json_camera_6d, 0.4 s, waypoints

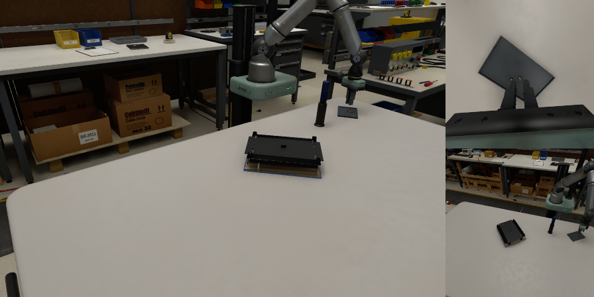R 648 -238 1612, -1 89 46, -39 -42 82, 12. Base. Camera 576, 1 -89 -46
{"arm": {"position": [0.648, -0.238, 1.612], "rotation": [-0.921, 0.167, -0.353, -0.390, -0.425, 0.817], "gripper": 0.012}, "base": [0.000, 0.000, 0.000]}

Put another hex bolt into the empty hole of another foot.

{"arm": {"position": [0.638, -0.206, 1.623], "rotation": [-0.924, 0.164, -0.345, -0.382, -0.426, 0.820], "gripper": 0.012}, "base": [0.000, 0.000, 0.000]}
